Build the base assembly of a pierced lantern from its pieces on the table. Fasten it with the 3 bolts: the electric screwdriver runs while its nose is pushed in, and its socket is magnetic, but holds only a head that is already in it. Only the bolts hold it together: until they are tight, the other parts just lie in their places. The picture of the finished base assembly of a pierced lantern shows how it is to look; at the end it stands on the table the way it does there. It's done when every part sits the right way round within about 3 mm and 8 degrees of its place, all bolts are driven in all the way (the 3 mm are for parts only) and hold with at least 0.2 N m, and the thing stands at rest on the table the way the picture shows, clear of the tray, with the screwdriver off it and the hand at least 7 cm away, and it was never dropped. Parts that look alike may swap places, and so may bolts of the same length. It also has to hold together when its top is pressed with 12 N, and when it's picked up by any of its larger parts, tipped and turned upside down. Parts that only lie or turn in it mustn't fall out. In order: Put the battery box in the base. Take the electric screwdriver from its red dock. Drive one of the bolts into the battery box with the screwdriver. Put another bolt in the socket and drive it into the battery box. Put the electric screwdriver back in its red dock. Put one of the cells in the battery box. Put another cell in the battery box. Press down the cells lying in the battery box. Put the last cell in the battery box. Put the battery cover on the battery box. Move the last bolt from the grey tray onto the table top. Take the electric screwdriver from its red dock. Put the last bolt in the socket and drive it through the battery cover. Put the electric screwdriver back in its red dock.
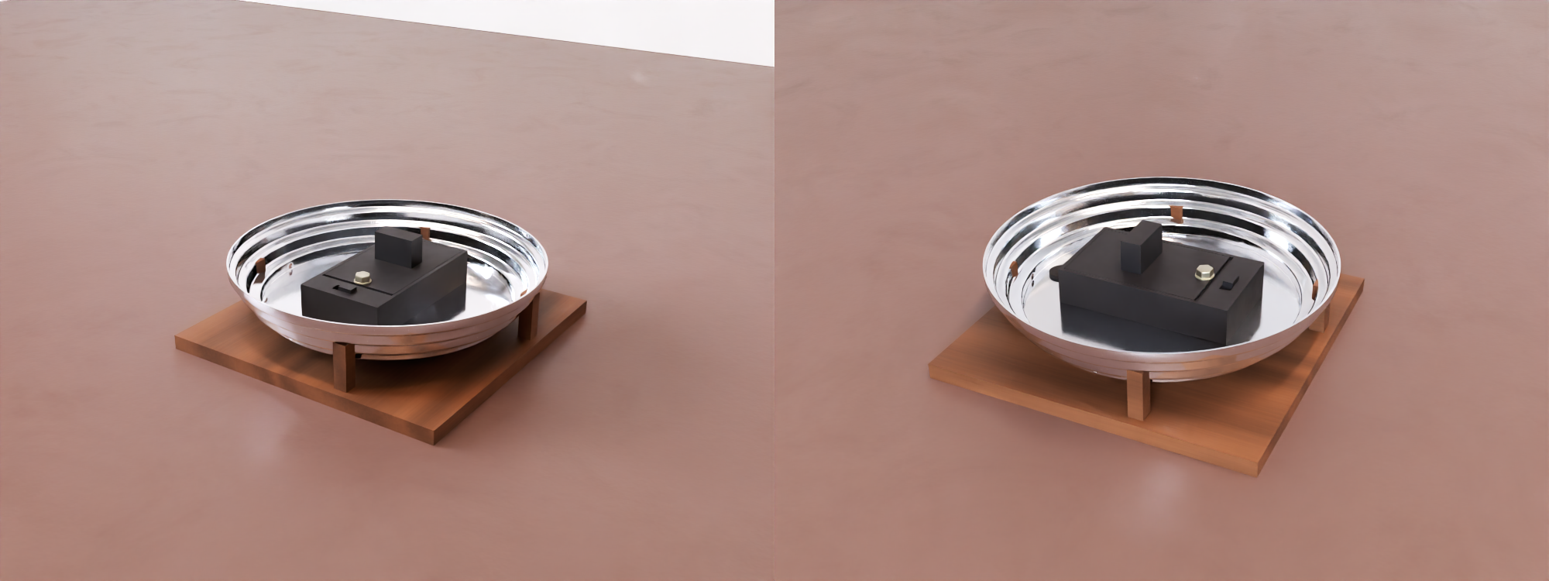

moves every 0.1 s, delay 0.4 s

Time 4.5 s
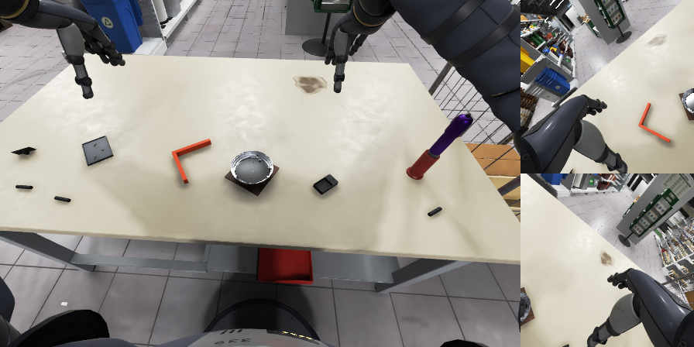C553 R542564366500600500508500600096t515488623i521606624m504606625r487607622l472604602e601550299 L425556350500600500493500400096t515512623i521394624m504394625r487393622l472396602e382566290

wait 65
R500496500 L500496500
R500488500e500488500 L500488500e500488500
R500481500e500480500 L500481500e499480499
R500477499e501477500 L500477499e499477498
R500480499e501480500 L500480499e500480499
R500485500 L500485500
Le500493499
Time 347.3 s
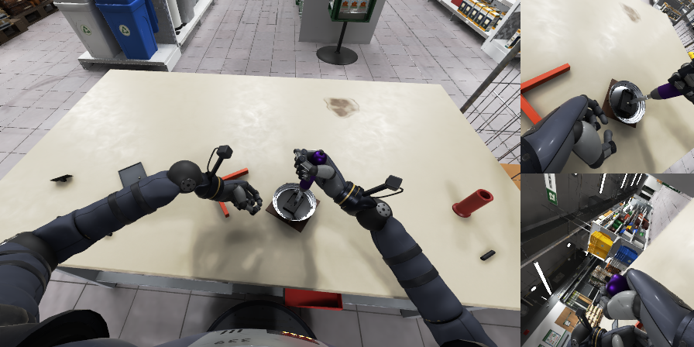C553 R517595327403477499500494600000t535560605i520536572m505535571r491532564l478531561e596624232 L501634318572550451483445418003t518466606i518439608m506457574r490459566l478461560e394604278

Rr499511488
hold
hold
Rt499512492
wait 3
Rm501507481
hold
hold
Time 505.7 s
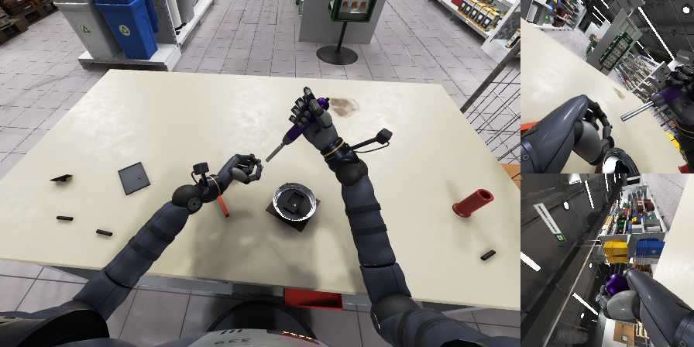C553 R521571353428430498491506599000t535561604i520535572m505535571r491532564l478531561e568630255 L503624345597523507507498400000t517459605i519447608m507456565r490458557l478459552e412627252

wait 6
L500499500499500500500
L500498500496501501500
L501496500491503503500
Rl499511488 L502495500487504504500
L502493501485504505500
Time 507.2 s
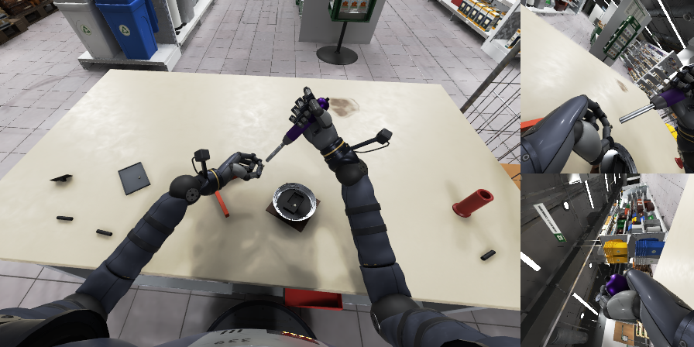C553 R521571353428430498491506599000t535561604i520535572m505535571r491532564l478531560e568630255 L504622344596529497503481402000t518459606i519447608m507456565r490458557l478459552e414626258

L501497499497501501500
Rr499511490
hold
L500499500
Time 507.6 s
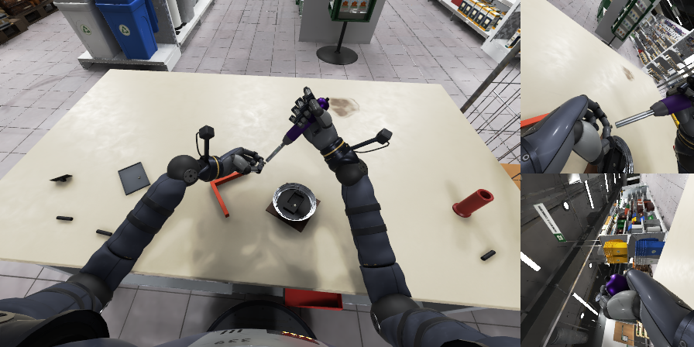C553 R521571353428430498491506599000t535561604i520535572m505535571r490532564l478531560e568630254 L504621345594533488500466406000t518459606i519447608m507456565r490458557l478459552e414624265

hold
Rr500511490
L500500500
hold
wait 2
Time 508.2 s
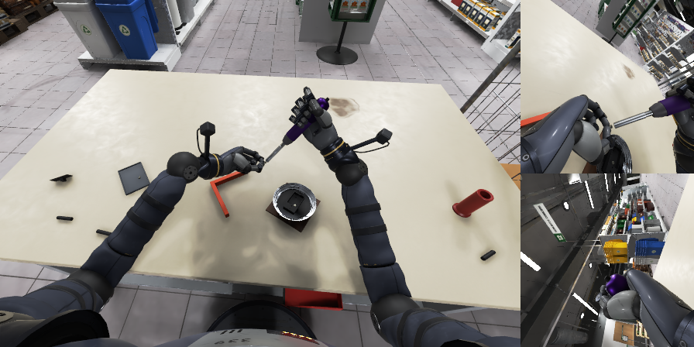C553 R521571353428430498491506599000t535561604i519535572m505535571r491532564l478531560e568630255 L505620345593533487499465406000t518459606i519447608m507456565r490458557l478459552e414623266

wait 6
Rl500511489
Ri501510483
hold
hold
hold
Rr499511489
hold
hold
hold
hold
hold
Rr499511490
hold
Ri502510482
hold
hold
Rt499511494
hold
Rl499511490
hold
hold
Rt499512493
hold
hold
hold
Rt499512492l499511489
hold
hold
hold
hold
hold
L500499500500501500500
L501497500500502499500
L502497501
L502498501
L501499500499502500500
L501499500497505499500
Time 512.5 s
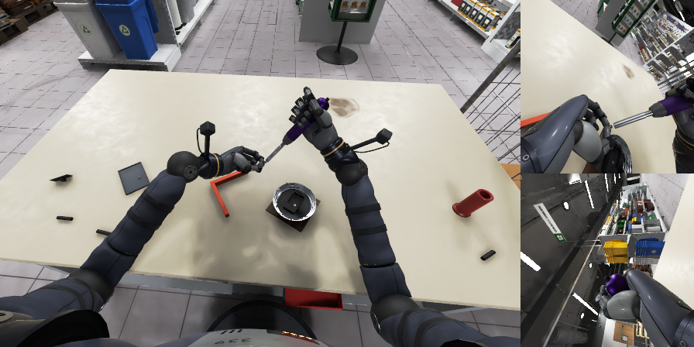C553 R521571353428430498491506599000t535561604i520535572m505535571r491532564l478531561e568630255 L505620345593533486499465406000t518459606i519447608m507456565r490458557l478459552e414623267

Rt499511494 L500499500499502500500
L500499500503496501500
L501499499505494501500
L501499499503496501500
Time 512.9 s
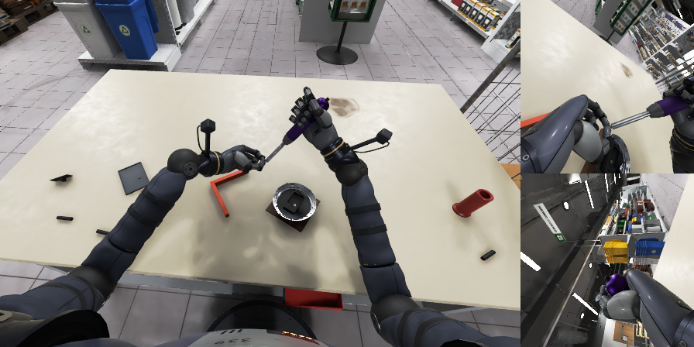C553 R521571353428430498491506599000t535561604i520535572m505535571r491532564l478531561e568630255 L505619345593532483495464407000t518459606i519447608m507456565r490458557l478459552e414623268

L500500500499501500500
L500500501494507498500
Rt499512493 L499500500497504499500
L499499499504496501500
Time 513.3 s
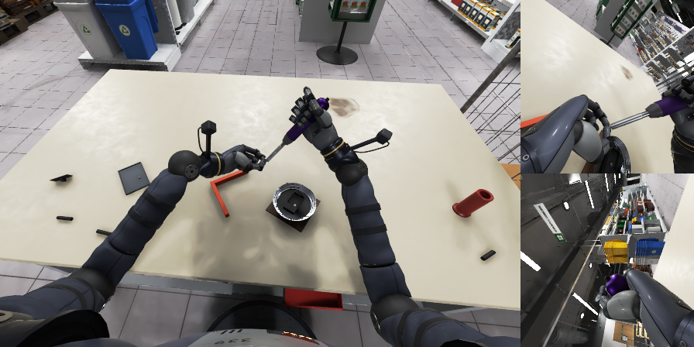C553 R521571353428430497491506599000t535560605i520535572m505535571r491532564l478531561e568630255 L506619345593534488500467406000t518459605i519446608m507456565r490458557l478459552e415623267

hold
R500499498 L500499499500499500500
Rm501507482l500511488 L500500501499501500500
Rr499511489 L500500501t501496498
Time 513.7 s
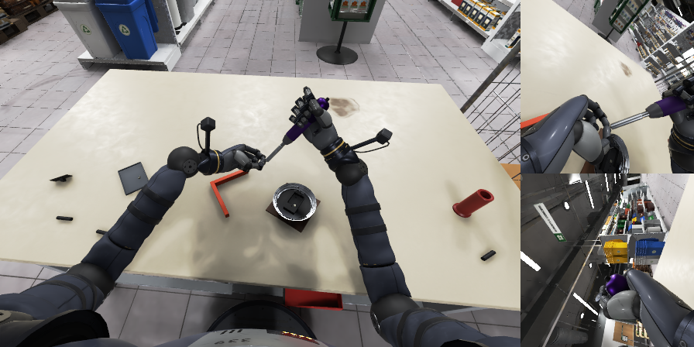C553 R521571353428430498491506599000t535560605i520535572m505535571r491532564l478531561e568630254 L505619345593533485498466406000t518459605i519446608m507456565r490458557l478459552e414622268

Rt498512492
hold
hold
hold
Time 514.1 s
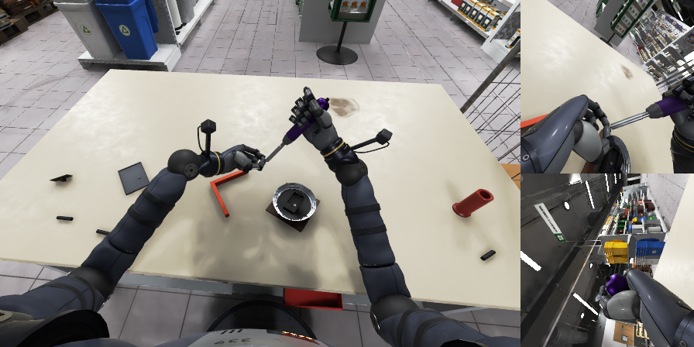C553 R521571353428430497491506599000t535560605i520535572m506535571r491532564l478531560e567630254 L505619345593533486498466406000t518459605i519446608m507456565r490458557l478459552e414623268

Rl499511489 Li501503498
hold
hold
Rt499511493 Li500504498
hold
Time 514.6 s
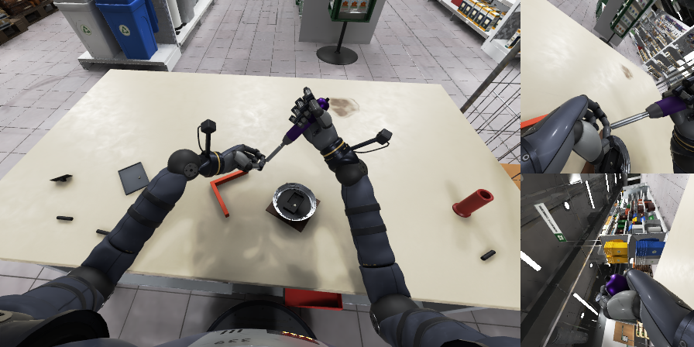C553 R521571353428430497491506599000t535561604i520535572m506535571r491532564l478531560e567630254 L505619345593533486498466406000t518459605i519446608m507456565r490458557l478459552e414623268

hold
Rt499511494
hold
hold
hold
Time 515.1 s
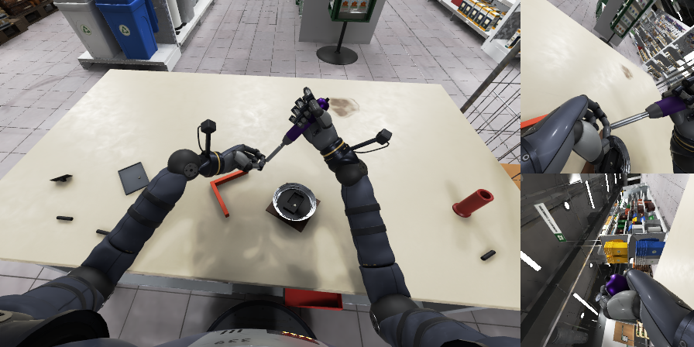C553 R521571353428430497491506599000t535561605i520535572m505535571r491532564l478531561e567630254 L505619345593533486498466406000t518459605i519446608m507456565r490458557l478459552e414623268

hold
Rm500507483r499511490
hold
Ri502509482
hold
hold
hold
hold
Lt501497498
hold
hold
hold
hold
hold
Rm500507482
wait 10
Rm501507482
hold
Rt500512493
hold
hold
Rt499512492 Li501504497
Ri501510482
Lt501497499
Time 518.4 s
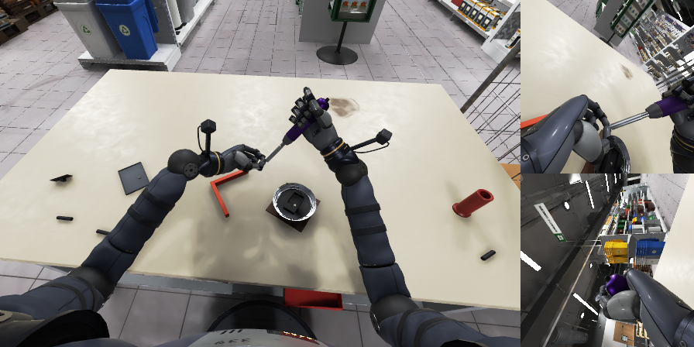C553 R521571353428430497491506599000t536561605i520535572m506535571r491532564l478531561e567630254 L505619345593533486498466406000t518459605i519447608m507456565r490458557l478459552e414623268

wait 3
Rt498511493
Rl500511490
hold
Rt499511494m500507482
hold
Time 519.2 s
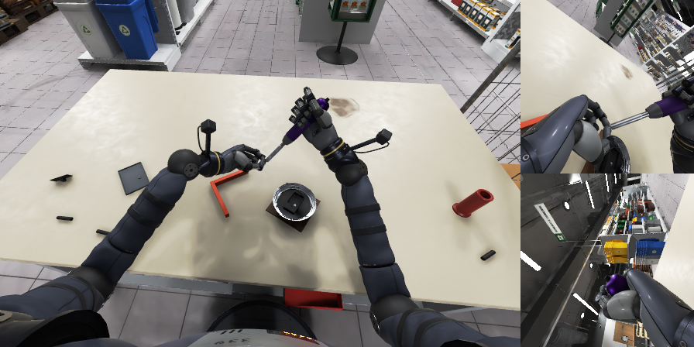C553 R521571353428430497491506599000t536561604i519535572m506535571r491532564l478531561e567630254 L505619345593533486498466406000t518459606i519447608m507456565r490458557l478459552e414623268

Rl499511489
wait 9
Ri502509482
hold
hold
hold
hold
Rr500511489 Lt500496498
hold
Lt500497498i500503498
Lt500499500i500501500
Lt500501500i500499500
Lt500503500i500498500
Rr499511489 Lt501504500i500496500
